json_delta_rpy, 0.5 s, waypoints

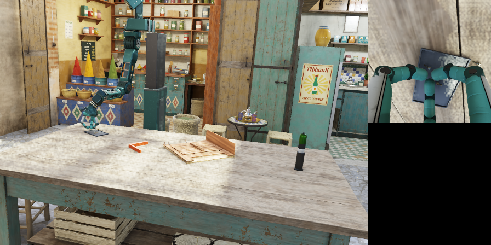R 199 421 29, 4 5 -100, -68 -73 -7, 8, tips 0 -13 136, 11 6 136, -10 6 136. Base. Camera -913 2293 605, 23 -95 -23, -97 -25 5

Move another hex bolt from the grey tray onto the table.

{"arm": {"position": {"x": -0.3, "y": 0.9, "z": -24.5}, "rotation": {"roll": 0.2, "pitch": -0.4, "yaw": 0.0}, "thumb": {"thumb_x": 0.0, "thumb_y": -0.1, "thumb_z": 0.0}, "index": {"index_x": 0.2, "index_y": 0.2, "index_z": 0.2}, "middle": {"middle_x": 0.0, "middle_y": 0.4, "middle_z": 0.2}}, "base": {"forward": -0.2, "left": 0.0, "turn_left": 0.0}}
